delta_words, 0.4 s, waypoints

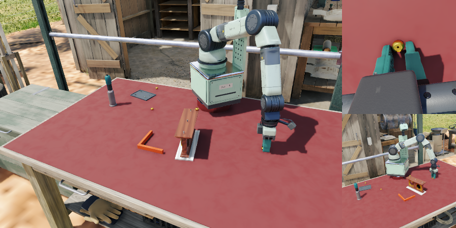R 371 748 950, 0 100 1, 23 -1 97, 22. Camera 760, -3 50 87, 100 7 0

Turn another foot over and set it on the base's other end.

R close 6
